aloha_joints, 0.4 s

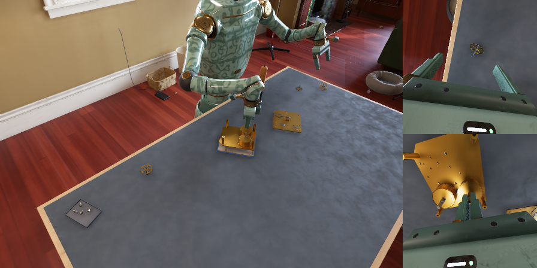R joints 60 50 -50 95 108 -122 41, 510 -329 101, 0 0 -100, -58 82 0, 5. L joints 26 49 -5 120 88 -130 69, 481 398 155, 39 14 -91, 2 -99 -14, 110. Torso joints 283. Base. Camera 1032 -1094 866, -55 49 -68, 67 74 0
[0.452, 0.849, -0.079, 2.100, 1.533, -2.271, 1.211, 1.00, 1.042, 0.880, -0.870, 1.662, 1.887, -2.132, 0.723, 0.05, 0.283, 0.000, 0.000, 0.000]

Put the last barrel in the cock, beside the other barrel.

[0.452, 0.849, -0.079, 2.100, 1.533, -2.271, 1.211, 1.00, 1.041, 0.878, -0.871, 1.660, 1.885, -2.130, 0.722, 0.18, 0.283, 0.000, 0.000, 0.000]
